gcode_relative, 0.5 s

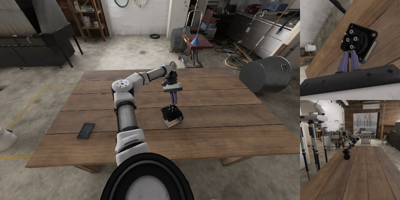R 701 -188 934, -63 -12 -77, 38 82 -44, 8. Base. Camera 248 -4 1472, 67 -3 -75, -5 -100 0

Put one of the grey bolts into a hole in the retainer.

G91 G1 X-1.0 Y-3.7 Z0.6 A13.2 B-5.8 C-0.7 S0.4
